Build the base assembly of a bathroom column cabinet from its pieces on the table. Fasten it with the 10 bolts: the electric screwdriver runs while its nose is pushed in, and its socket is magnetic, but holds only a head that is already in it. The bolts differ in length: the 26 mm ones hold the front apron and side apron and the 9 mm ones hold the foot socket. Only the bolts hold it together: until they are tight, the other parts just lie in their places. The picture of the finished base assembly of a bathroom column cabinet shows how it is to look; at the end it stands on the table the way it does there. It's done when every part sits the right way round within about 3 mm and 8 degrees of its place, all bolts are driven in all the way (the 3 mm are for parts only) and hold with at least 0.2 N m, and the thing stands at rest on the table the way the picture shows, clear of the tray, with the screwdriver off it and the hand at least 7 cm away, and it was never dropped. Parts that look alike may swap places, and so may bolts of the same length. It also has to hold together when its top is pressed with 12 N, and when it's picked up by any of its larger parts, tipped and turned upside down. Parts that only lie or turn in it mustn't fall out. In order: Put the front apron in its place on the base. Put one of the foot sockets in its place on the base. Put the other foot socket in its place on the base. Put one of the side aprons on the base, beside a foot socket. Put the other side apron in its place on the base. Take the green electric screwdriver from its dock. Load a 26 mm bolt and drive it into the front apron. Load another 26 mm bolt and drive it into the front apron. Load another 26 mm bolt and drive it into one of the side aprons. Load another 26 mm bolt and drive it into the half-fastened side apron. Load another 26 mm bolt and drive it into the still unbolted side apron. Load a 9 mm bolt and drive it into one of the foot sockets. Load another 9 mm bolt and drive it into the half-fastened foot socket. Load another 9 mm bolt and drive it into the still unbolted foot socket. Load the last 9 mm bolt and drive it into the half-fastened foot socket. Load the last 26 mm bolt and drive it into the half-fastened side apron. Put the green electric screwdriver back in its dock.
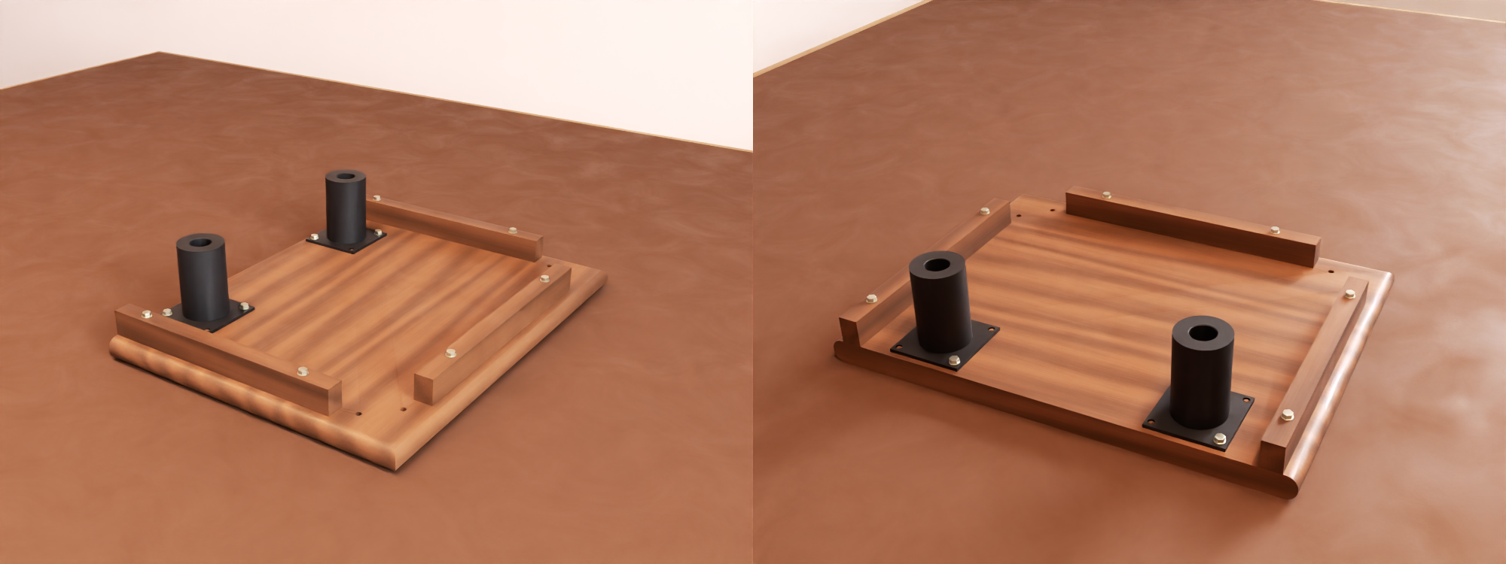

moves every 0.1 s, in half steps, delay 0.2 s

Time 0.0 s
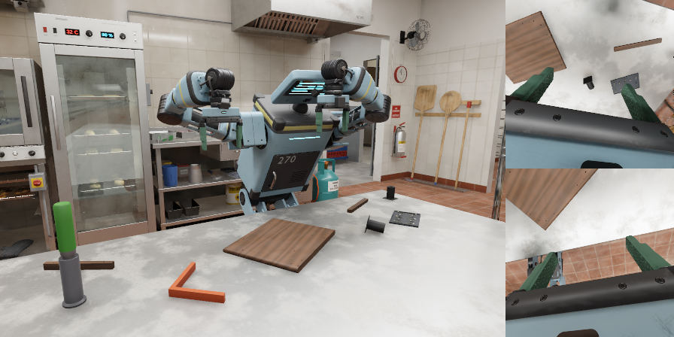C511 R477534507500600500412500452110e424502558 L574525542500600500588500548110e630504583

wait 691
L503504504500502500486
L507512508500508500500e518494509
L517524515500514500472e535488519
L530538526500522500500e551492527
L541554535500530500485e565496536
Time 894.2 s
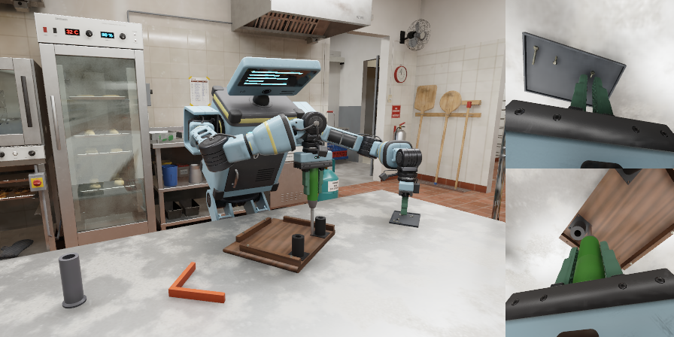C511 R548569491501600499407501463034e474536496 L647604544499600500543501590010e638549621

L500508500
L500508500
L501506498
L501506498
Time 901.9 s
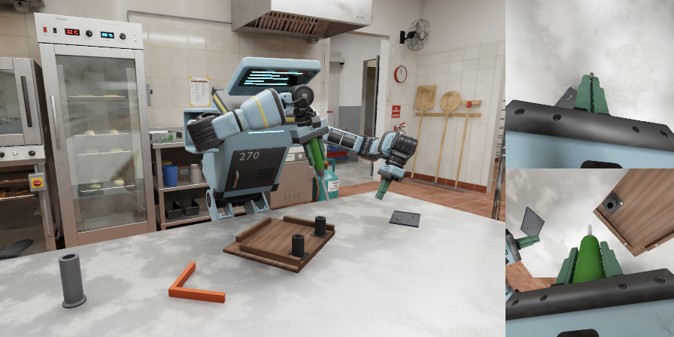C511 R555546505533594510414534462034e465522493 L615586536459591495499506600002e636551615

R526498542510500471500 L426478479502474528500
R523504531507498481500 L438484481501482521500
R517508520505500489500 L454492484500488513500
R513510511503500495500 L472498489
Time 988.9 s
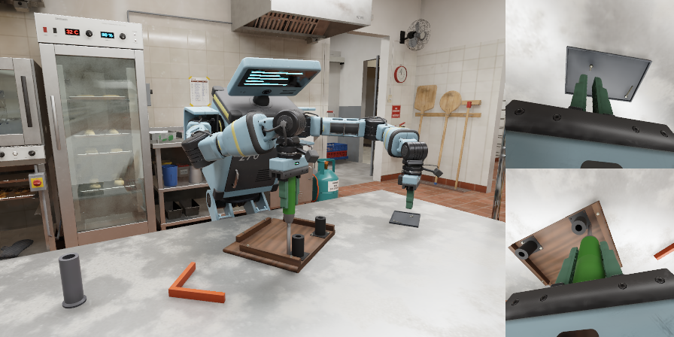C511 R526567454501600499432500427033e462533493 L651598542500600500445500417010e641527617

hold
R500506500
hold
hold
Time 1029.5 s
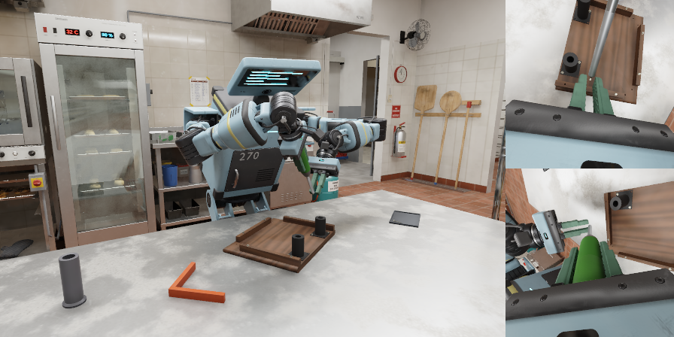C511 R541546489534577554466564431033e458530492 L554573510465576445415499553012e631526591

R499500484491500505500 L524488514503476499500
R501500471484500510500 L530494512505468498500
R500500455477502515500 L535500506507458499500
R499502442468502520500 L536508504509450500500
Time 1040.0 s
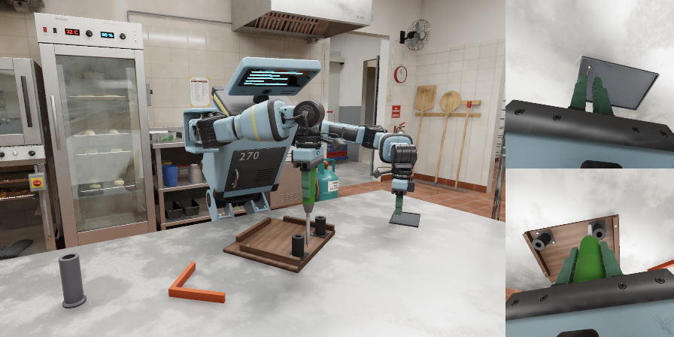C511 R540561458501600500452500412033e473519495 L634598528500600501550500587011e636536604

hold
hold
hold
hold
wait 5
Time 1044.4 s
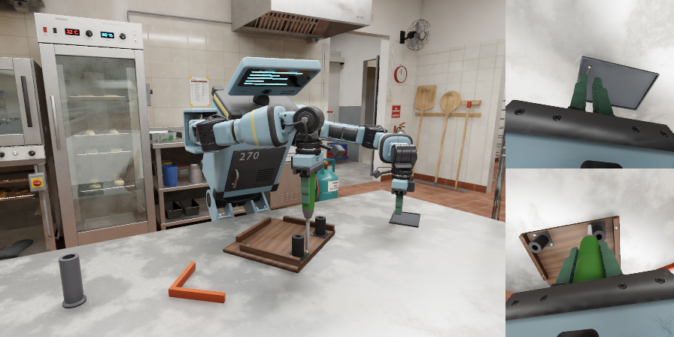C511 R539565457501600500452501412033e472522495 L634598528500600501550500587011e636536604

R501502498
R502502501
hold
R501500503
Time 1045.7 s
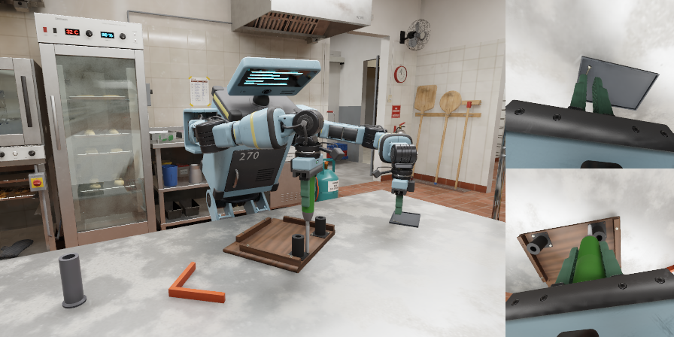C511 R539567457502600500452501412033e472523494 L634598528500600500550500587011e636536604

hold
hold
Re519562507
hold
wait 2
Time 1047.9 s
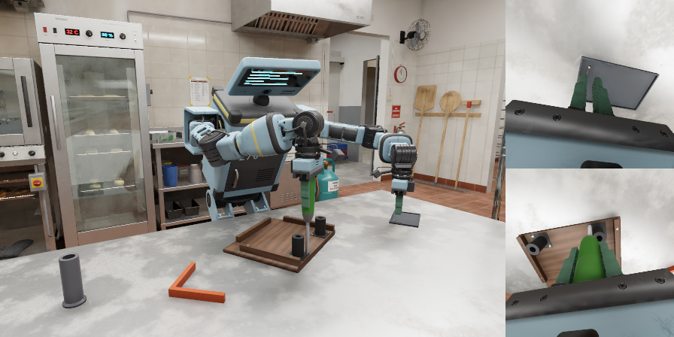C511 R539568457501600500452500412033e475532496 L634598528500600500550500587011e636536604

R500508500
hold
hold
R500508500
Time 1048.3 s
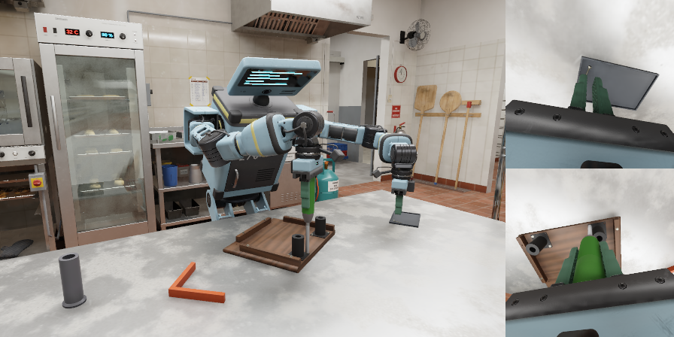C511 R539568457501600500452500412033e475532496 L634598528500600500550500587011e636536604

hold
R500508500
hold
R500508500
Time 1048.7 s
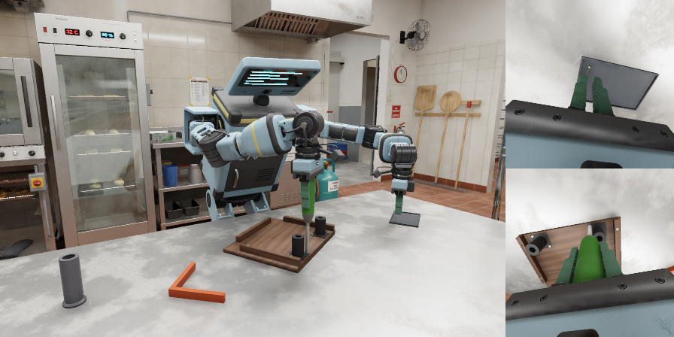C511 R539568457501600499452500412033e475533496 L634598528500600500550500587011e636536604

hold
R500510500
hold
hold
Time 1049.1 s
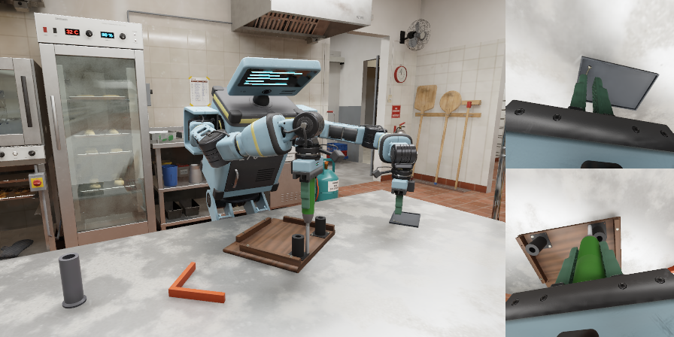C511 R539568457501600499452500412033e475533496 L634598528500600500550500587011e636536604

hold
hold
hold
hold
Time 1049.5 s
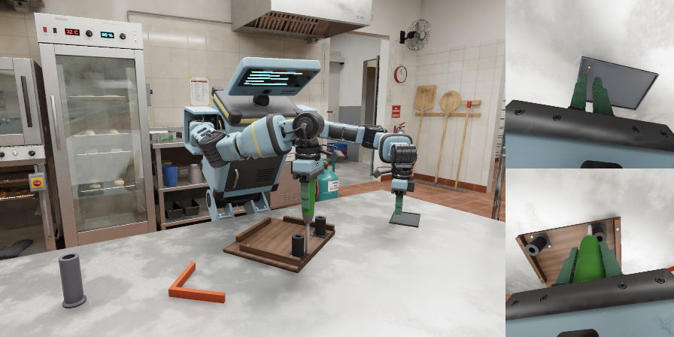C511 R539568457501600499452500412033e475533496 L634598528500600500550500587011e636536604

hold
R500508500
hold
hold
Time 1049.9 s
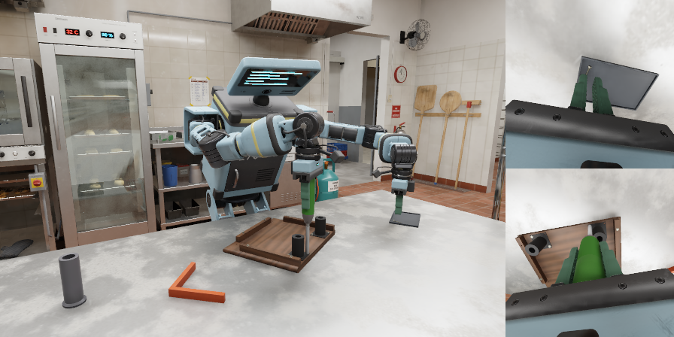C511 R539568457501600499452500412033e475533496 L634598528500600500550500587011e636536604

hold
R500508500
hold
hold
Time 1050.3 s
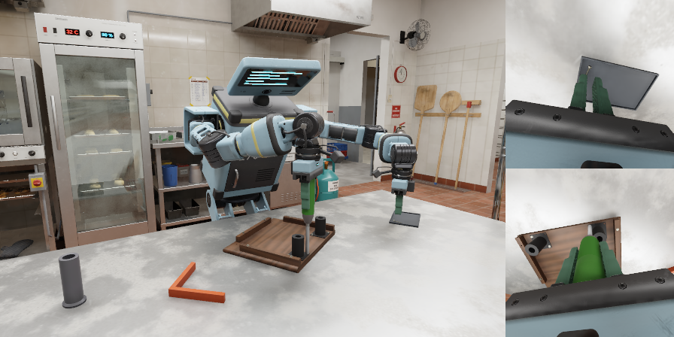C511 R539569457501600499452500412033e475533496 L634598528500600500550500587011e636536604

hold
R500510500
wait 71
L501502498500500500505
L498506499500504500500
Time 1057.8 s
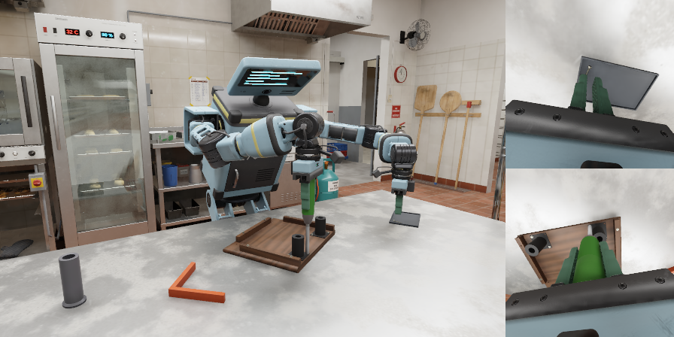C511 R539569457501600499452500412033e475533496 L634598528500600500550500587011e636536604

L496512498500510500500
L496516498500518500497
L495520497500522500500
L494522499500520500500
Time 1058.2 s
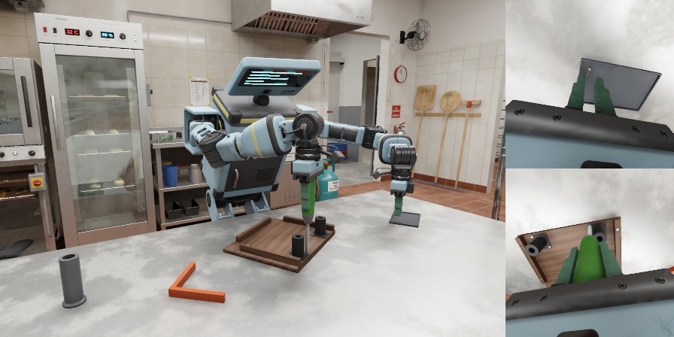C511 R539569457501600499452500412033e475533496 L633600528500600500554500584015e636537604

L496522500500516500500
L496518498500510500500
L498512499
L500506500500504500500
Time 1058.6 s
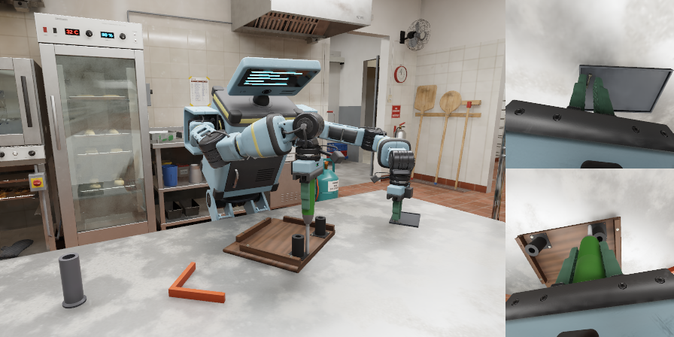C511 R539569457501600499452500412033e475533496 L632604528500600500565500576013e636539604

L502502501500506500500
L503500499500512500500
L504500500500518500500
L504500502500522500500
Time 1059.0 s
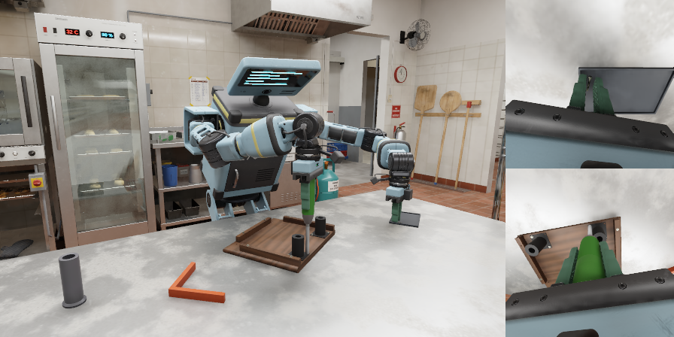C511 R539569457501600499452500412033e475533496 L632605528500600500569500573013e636540604

L505500504500524500500
L504500502500526500500
L504502502500526500500
L504502502500528500500
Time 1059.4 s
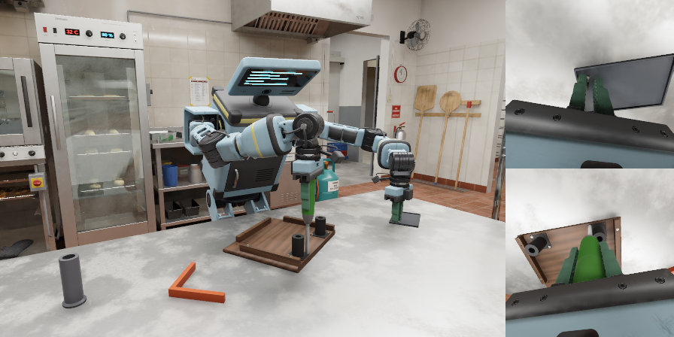C511 R539569457501600499452500412033e475533496 L633605529500600500580500560013e636539605

L505500503500528500500
L505500503500526500500
L505500503500526500500
L504502500500526500500
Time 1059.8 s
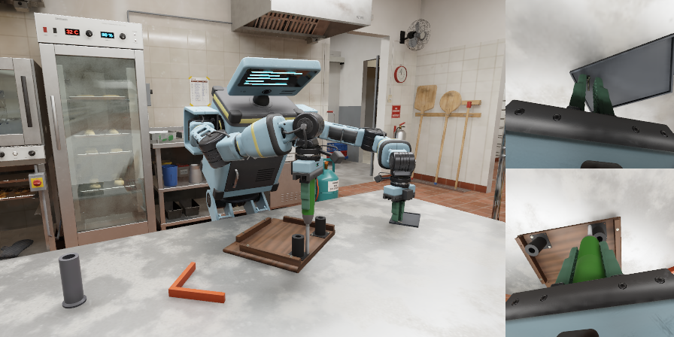C511 R539569457501600499452500412033e475533496 L634605529500600500591500542013e636539605

L504502500500526500500
L504502500502528501500e501492498
L506500501502528501500
L504498500500526500500
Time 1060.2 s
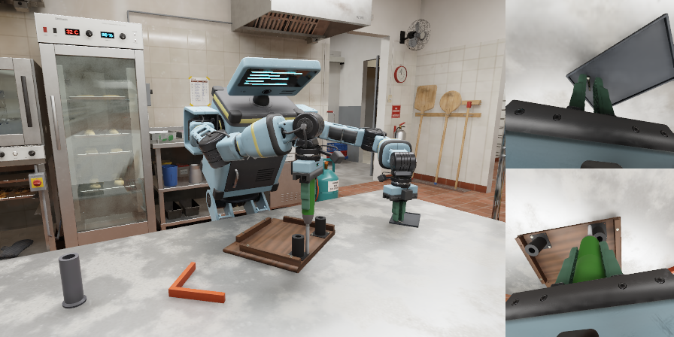C511 R539569457501600499452500412033e475533496 L635605530500600500597500523013e636539606

L504500500500526500500
L505502498500526500500
L505502498500524500500
L504502500500520500500
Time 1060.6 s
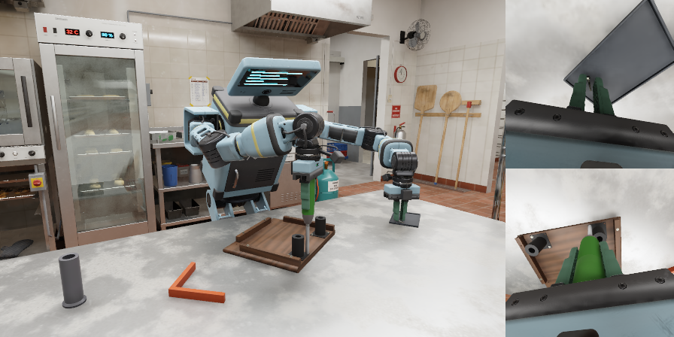C511 R539569457501600499452500412033e475533496 L636605530499600501600501503013e637538606

L504500500500516500500
L503498499500510500500
L501494498500504500497
L499488497500498500500
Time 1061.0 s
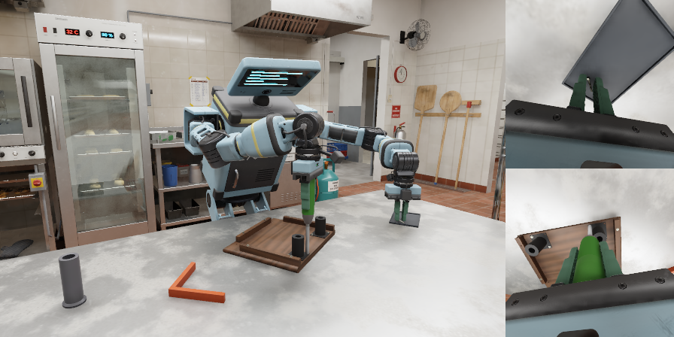C511 R539569457501600499452500412033e475533496 L637605530499600501599501488013e636539605

L500482496500494500500
L499478493500490500500
L497476492500488500500
L497482492500490500500
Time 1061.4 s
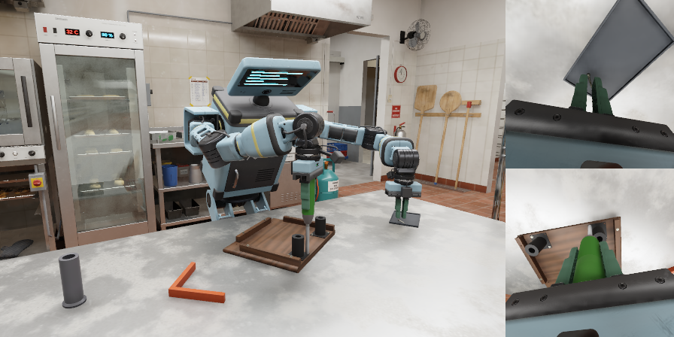C511 R539569457501600499452500412033e475533496 L637602529499600500600501490009e637538605

L498488495500494500500
L499494497500496500500
hold
L501502498
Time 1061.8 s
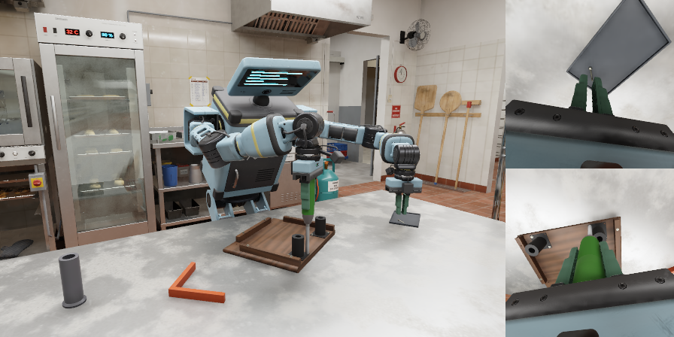C511 R539569457501600499452500412033e475533496 L636598528500600500600500497009e636536604

hold
hold
hold
hold
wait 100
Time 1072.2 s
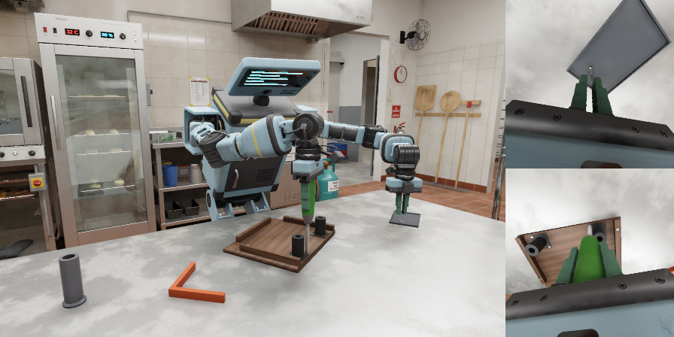C511 R539569457501600499452500412033e475533496 L636599528500600500600500497009e636536604

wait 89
L500502500500494500500
L500506500500488500500
L501510498500480500500
L504512497500472500500e498500495
L504516497500466500500
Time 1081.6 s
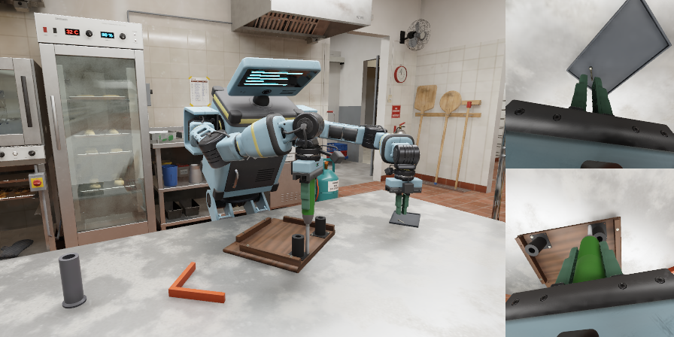C511 R539569457501600499452500412033e475533496 L636599528500600500600500502009e636536604

L504516497500468500500
L503518499502474501500
L501514498500482500500
L500512500500490500500
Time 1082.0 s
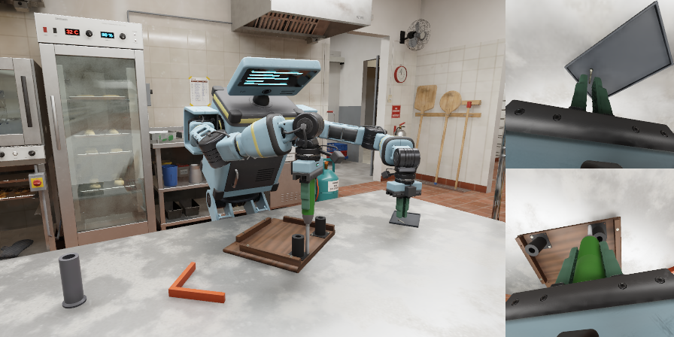C511 R539569457501600499452500412033e475533496 L637602528500600500597500524009e636537604

L500508500
L501504498
hold
hold
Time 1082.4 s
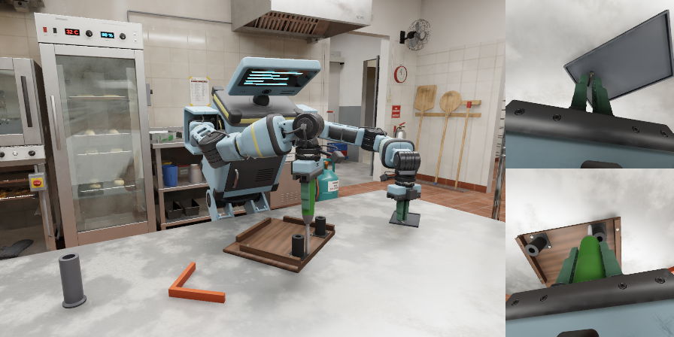C511 R539569457501600499452500412033e475533496 L637605528499600501594500533009e636539604

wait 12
L500502500
L503506499
L503508499
L500508500
L498506499
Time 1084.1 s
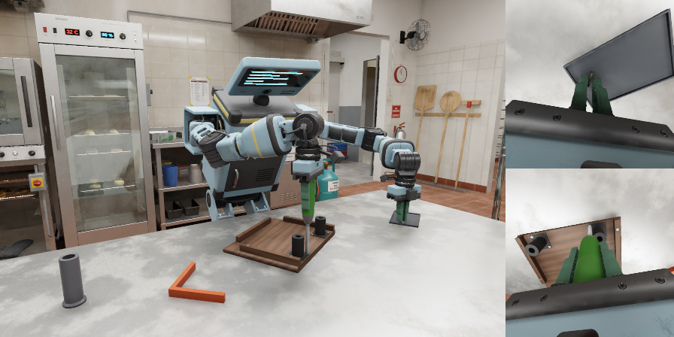C511 R539569457501600499452500412033e475533496 L637605528499600501594500533009e635539603

L500506500
L501506498
L501506498
L500500500
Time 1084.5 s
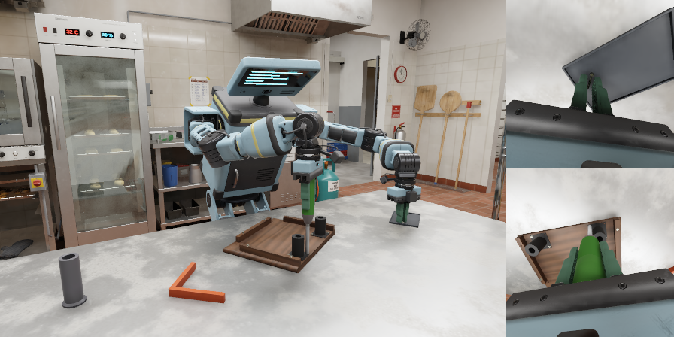C511 R539569457501600499452500412033e475533496 L637607528499600501594500533009e635540603

hold
L501500498
hold
hold
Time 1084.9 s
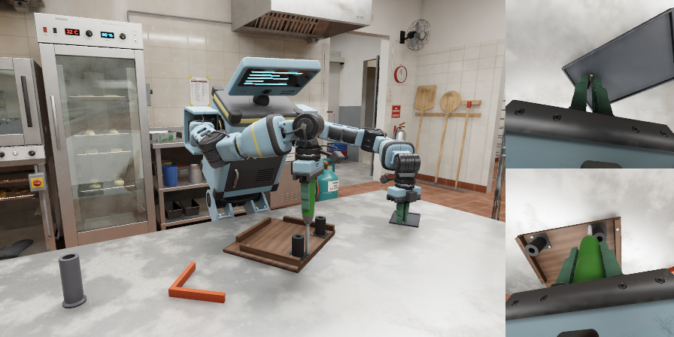C511 R539569457501600499452500412033e475533496 L637607528499600501594500533009e635540603

hold
L500502500500500500497
hold
hold
L501500498500500500497
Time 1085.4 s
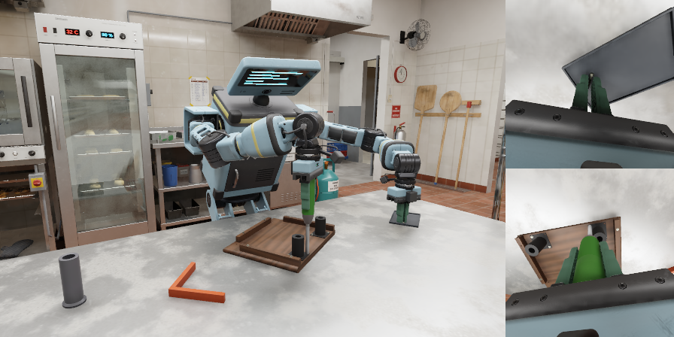C511 R539569457501600499452500412033e475533496 L637607528499600500594500533003e635540603

hold
hold
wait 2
L500502500500500500506
hold
